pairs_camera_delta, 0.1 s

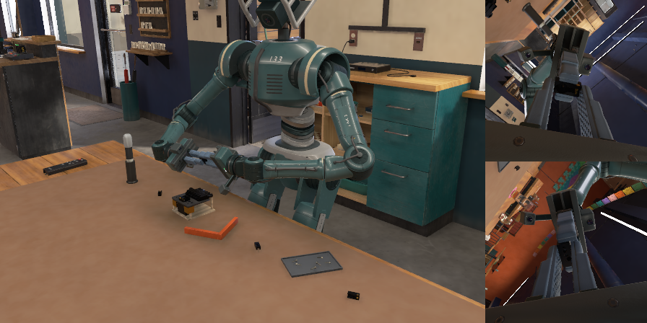R -133 -8 1554, 74 15 -66, 51 -76 40, 13. L -119 -9 1544, -73 -15 66, -44 -63 -64, 28. Base. Camera 722, -3 -94 -33

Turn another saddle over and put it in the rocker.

R: position x=+0 y=+1 z=+0 rotation rx=+0.0 ry=-0.1 rz=+0.0 grip=+14 | L: position x=+0 y=+0 z=+0 rotation rx=+0.0 ry=-0.1 rz=+0.0 grip=-28 | base forward=+0 left=+0 turn_left=+0.0
